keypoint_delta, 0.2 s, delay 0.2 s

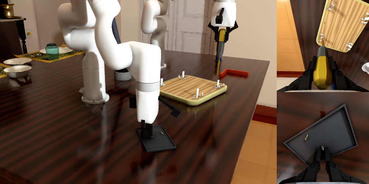R 29 425 761, 0 100 -1, -29 -1 -96, 11. L 382 185 1204, 1 100 -1, -88 1 47, 31. Camera 454, 0 35 93, 100 0 0

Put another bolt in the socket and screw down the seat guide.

R500502500498500494502500506 L500499500528499485472500515
